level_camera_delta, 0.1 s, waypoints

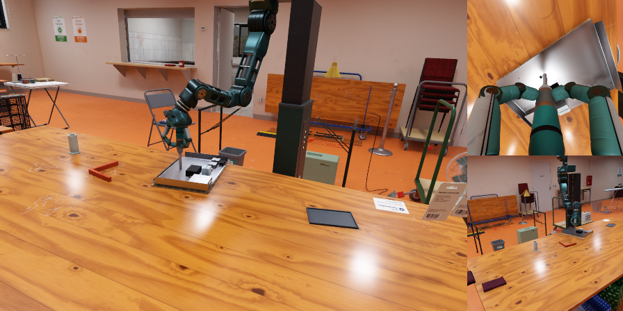R -202 374 1125, 0 100 3, 96 -1 26, 23, tips 0 -20 136, 18 10 136, -17 10 136. Base. Camera 494, 2 34 94, 100 -5 0

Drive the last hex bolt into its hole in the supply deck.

R500499492506500499485t500509495i475491479m524491480 B499500500
